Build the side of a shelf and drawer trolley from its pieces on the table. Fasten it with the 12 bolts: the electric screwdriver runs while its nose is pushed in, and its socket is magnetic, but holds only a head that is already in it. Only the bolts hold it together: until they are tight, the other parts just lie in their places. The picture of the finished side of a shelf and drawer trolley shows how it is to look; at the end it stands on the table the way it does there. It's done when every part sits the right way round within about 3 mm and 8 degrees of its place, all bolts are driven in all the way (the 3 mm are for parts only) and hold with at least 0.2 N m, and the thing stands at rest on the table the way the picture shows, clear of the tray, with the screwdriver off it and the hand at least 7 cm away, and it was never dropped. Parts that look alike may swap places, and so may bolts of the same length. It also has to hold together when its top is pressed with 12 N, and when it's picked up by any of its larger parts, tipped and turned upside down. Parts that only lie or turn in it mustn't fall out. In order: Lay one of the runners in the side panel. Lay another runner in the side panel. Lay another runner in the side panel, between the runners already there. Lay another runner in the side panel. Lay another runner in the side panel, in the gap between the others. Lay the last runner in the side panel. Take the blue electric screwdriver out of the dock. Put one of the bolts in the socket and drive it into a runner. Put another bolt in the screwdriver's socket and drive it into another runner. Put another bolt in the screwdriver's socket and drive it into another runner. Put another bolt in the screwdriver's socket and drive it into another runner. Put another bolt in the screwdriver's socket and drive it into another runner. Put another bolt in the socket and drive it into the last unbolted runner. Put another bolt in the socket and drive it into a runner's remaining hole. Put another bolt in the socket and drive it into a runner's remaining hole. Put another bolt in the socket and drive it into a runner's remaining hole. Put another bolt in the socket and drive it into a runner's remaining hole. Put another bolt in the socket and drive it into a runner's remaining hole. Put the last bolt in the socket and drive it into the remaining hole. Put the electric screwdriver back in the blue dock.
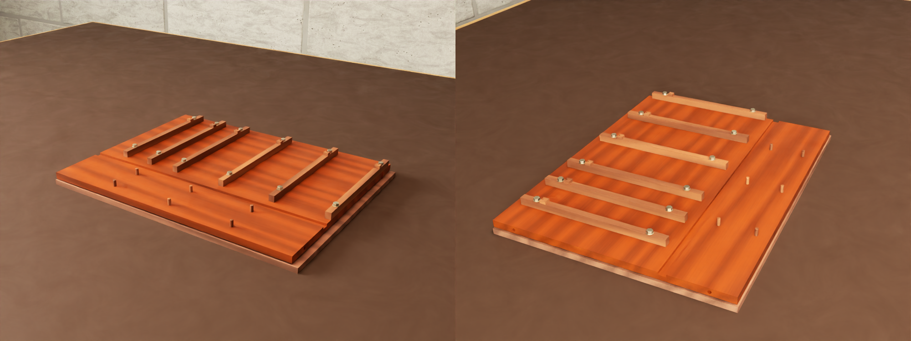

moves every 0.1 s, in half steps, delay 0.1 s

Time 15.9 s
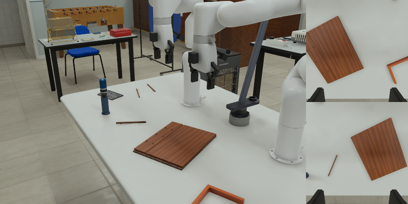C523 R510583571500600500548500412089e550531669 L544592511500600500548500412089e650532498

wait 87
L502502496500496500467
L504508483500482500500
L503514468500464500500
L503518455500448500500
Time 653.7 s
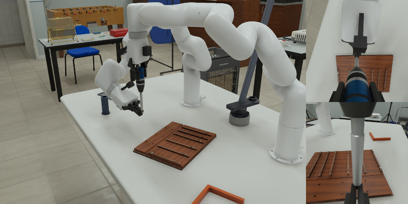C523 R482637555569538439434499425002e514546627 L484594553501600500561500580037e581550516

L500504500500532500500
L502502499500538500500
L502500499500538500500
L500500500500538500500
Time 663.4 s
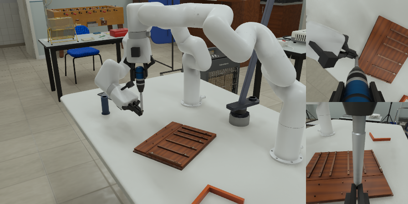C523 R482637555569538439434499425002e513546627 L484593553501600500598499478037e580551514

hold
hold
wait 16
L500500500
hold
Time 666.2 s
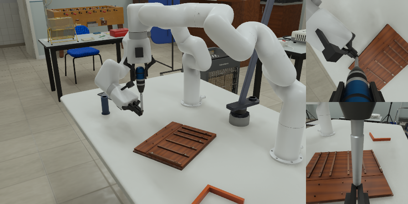C523 R482637555569538439434499425002e513546627 L484594553501600500599499510037e581550515

L500496500500462500500
L500496500500462500500
L500498500500460500500
L500498500500462500500
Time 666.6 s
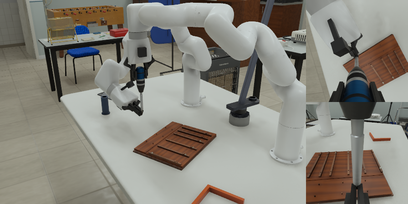C523 R482637555569538439434499425002e513546627 L484594553501600500591499541037e581550516

L502498499500462500500
L501498502500462500500
L500498500500464500500
L500498500500462500500
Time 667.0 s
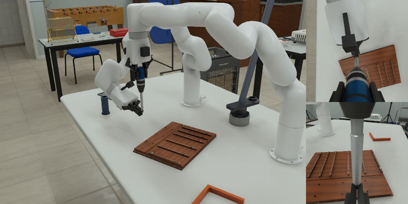C523 R482637555569538439434499425002e513546627 L485594553501600500578499563037e582549516

L499498498500464500500
L500498500500478500500
hold
hold
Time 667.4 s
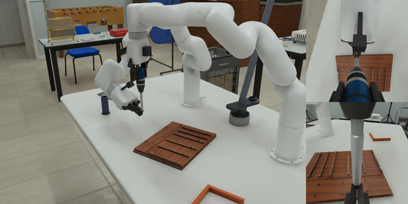C523 R482637555569538439434499425002e513546627 L484594553501600500561499579037e582549517

L500498500500500500500
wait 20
L500496500
hold
hold
hold
hold
hold
hold
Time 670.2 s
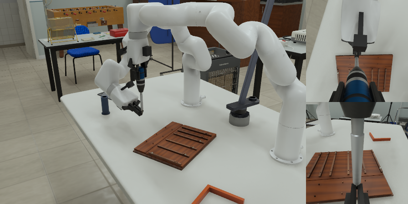C523 R482637555569538439434499425002e513546627 L484594553501600500561499579037e582549517

hold
hold
hold
L500496500
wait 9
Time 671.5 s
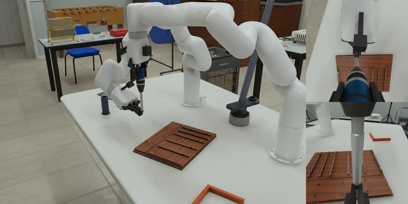C523 R482637555569538439434499425002e513546627 L484594553501600500561499579037e582549517

L500498500500494500500
L500500500500480500500
L500504500500468500500
L500502500500464500500
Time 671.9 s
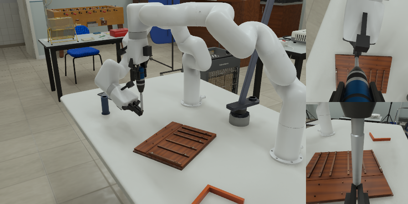C523 R482637555569538439434499425002e513546627 L484594553501600500553499585037e582549517

L500500500500462500500
L500500500500462500500
L500500500500462500500
L500500500500462500500
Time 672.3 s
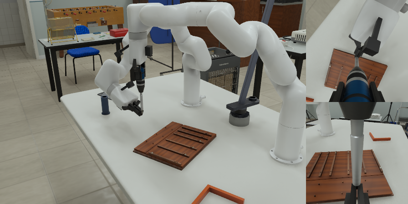C523 R482637555569538439434499425002e513546627 L484594553501600501524499597037e583549518

L500500500500462500500
L500500500500462500500
L502500499500460500500
L502500499500462500500
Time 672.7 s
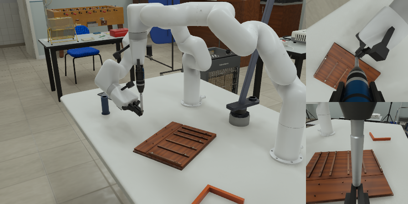C523 R482637555569538439434499425002e513546627 L484594553501600501495499600037e583548518

L500500500499462498500
L500500500499462498500
L498500501500462500500
L500494500501462502500
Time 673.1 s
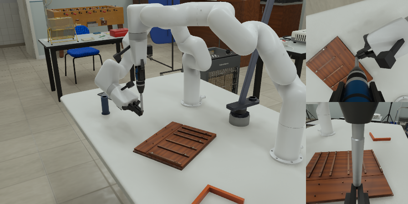C523 R482637555569538439434499425002e513546627 L484595553501600500470500595037e583549519

L500496500500466500500
L501496502500482500500
hold
hold
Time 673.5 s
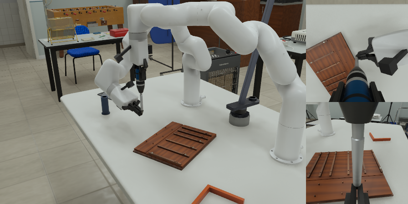C523 R482637555569538439434499425002e513546627 L484594553501600500453500588037e583548520

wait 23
R500502500501500502514
R500502500501500502504
hold
hold
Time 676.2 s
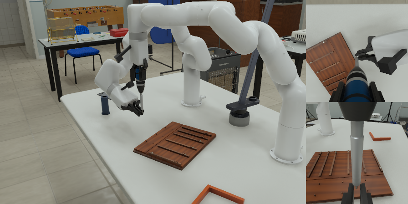C523 R482637555569538439434499425014e513546627 L484594553501600501453500588037e584548519

hold
hold
hold
hold
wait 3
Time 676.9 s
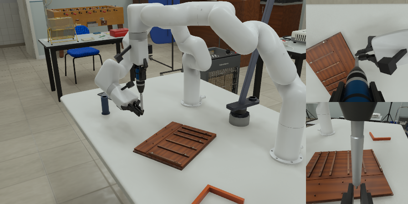C523 R482637555569539439434499425010e514546627 L484594553501600501453500588037e584548519

hold
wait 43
R497498503
R482492513
R464482532502500499500
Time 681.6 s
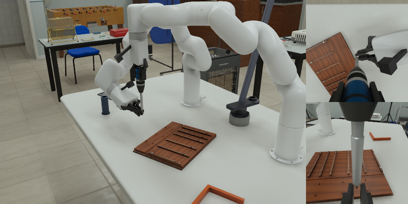C523 R482637556569538439434499425010e514546627 L484594553501600501453500588037e584548519

R454476557510502499500e496498511
R456474574518504500500 L503498500
R462476584524506500500 L518504503
R466482589530508500500 L539508505
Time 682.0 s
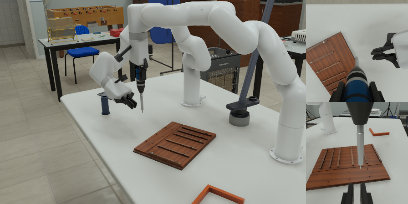C523 R472632571567545441432508427010e514544631 L486595553501600500453500588037e585547519

R471484585533508501500 L562514510
R469482583534508502500 L579518511500498503500
R466484589532510503500 L591524510
R468486587532510503500 L594522510500500500500
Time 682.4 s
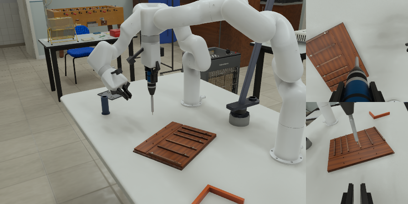C523 R465628589563559449426523436010e517541636 L501599555499600500452499588037e602536516

R469488589532510503500 L593524511
R468488587532512503500 L588524513
R467490590531512505500 L587524514
R467494590530512503500 L583524512
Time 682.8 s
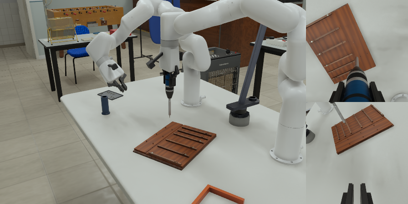C523 R458626608557571459421535450010e519539640 L520605558500600500452499588037e618531514

R466498591531514505500e500498503 L569538511
R469502589531516505500 L546550507
R470502587529516506500 L525550502
R473500593529516509500 L507534502
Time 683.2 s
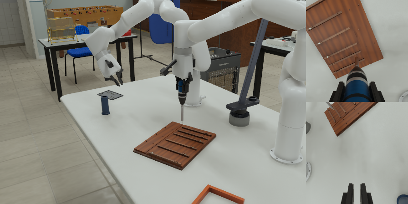C523 R452626625551580468415541466010e519539640 L531613559500600500452500588037e625530513

R470500593529516509500 L498518501
R470500593529516509500
R469506592529516509500
R466506589528518510500
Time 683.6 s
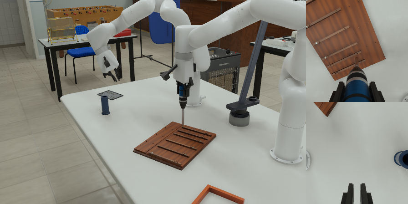C523 R446626645543588480410540485010e519538643 L531617559500600500452500588037e625530513

R471514585526518509500
R470518587526518512500e490506495
R468520584526518514500
R466524586526518514500
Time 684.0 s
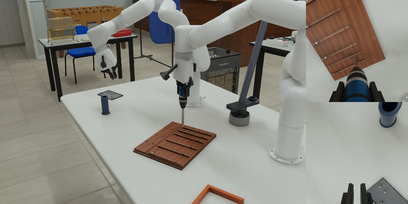C523 R439629664534594492406534505010e517539643 L531617559500600500452500588037e625530513

R468526584525520513500
R467528580523520514500
R468528582525520516500
R472532586525520516500
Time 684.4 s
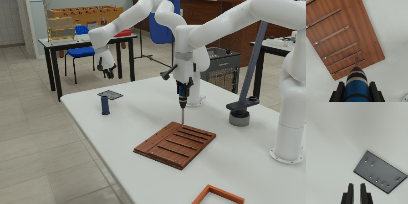C523 R432634682525597505406523524010e513542643 L531617559500600500452500588037e625530513

R470532587523520517500e475520493
R468534582522518518500
R471548573517514517500
R479566564513512512500
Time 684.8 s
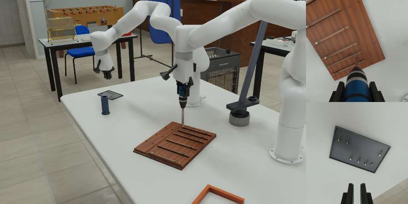C523 R426641700515597518409507540010e507546642 L531617559500600500452500588037e625530513

R487584546509508508500
R490588528
R495574515
R495548507
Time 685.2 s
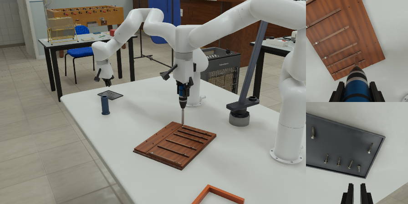C523 R424658710513597522411501545010e498554643 L531617559500600500452500588037e625530513

R494522500
hold
hold
R499498498
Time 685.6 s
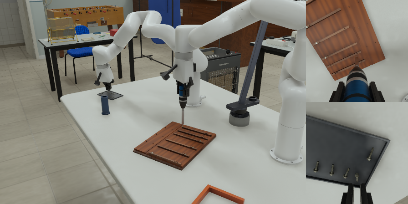C523 R423663710512597522411500545010e496557644 L531617559500600500452500588037e625530513

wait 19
L497500500
L492506497
L488512495
L490514495
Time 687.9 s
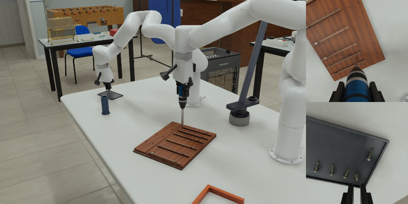C523 R423662710511597522411500545010e496557644 L531618559500600500453500588037e624530513

L496510498
L500506500
L500504500
hold
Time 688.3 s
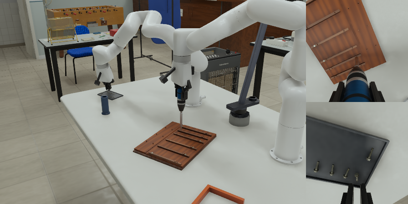C523 R423662710511597522411500545010e496557644 L529620559500600500452500588037e622530513

hold
hold
hold
hold
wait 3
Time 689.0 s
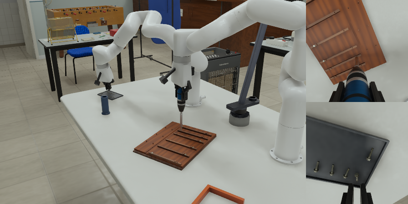C523 R423662710511597522411500545010e496557644 L529621559500600500452500588037e622530513

hold
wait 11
L500500500
L500502500
L500504500
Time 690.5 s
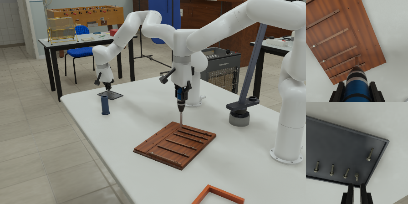C523 R423662710511597522411500545010e496557644 L529621559500600500452500588037e622530513

L500502500
L500500500
L500502500
L500502500
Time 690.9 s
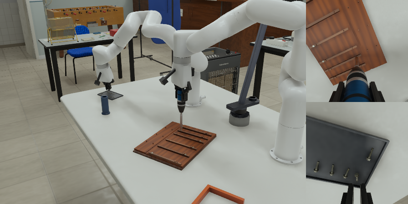C523 R423662710511597522411500545010e496557644 L529622559500600500452500588037e622530513

L500504500
L500504500
L500504500
hold
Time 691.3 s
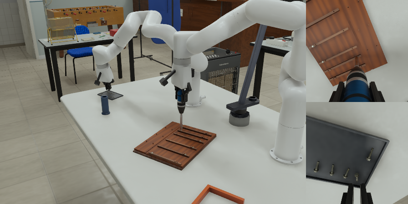C523 R423662710511597522411500545010e496557644 L529623559500600500452500588037e621530513

L500500500
L500502500
hold
L500498500
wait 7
L500496500
L498494501
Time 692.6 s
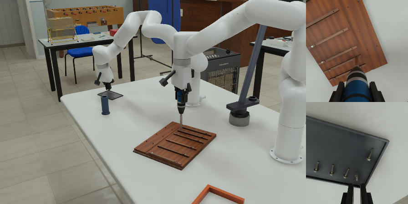C523 R423662710511597522411500545010e496557644 L529624559500600500452500588037e621530513

L497494503
L497496503500500497500
L498498501
hold
